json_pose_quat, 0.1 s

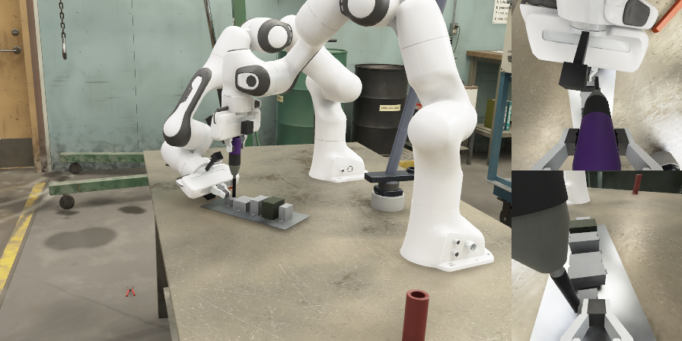R 497 -94 803, -53 78 -34, 83 55 -3, 0. L 463 -94 950, 2 -1 -100, -75 -66 -1, 37. Camera 793 1524 1346, -23 -93 -27, -97 23 1
{"right": {"position": [0.497, -0.094, 0.803], "rotation": [0.510, -0.394, -0.719, -0.262], "gripper": 0.000}, "left": {"position": [0.463, -0.094, 0.950], "rotation": [0.001, 0.911, -0.413, 0.009], "gripper": 0.037}}

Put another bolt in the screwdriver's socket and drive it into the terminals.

{"right": {"position": [0.496, -0.095, 0.801], "rotation": [0.509, -0.395, -0.719, -0.260]}, "left": {"position": [0.463, -0.093, 0.946], "rotation": [0.000, 0.911, -0.413, 0.005], "gripper": 0.000}}
